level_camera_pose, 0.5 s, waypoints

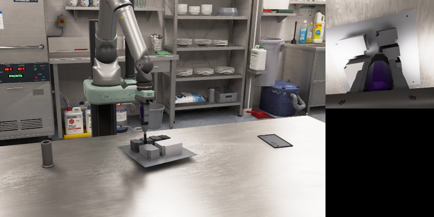R -69 443 1330, 2 99 -13, -40 12 91, 31. Base. Camera 595, 0 29 96, 100 -2 0
R483611582502599487460512591031 B500500500

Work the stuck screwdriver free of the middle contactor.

R483611583503599483460517590000
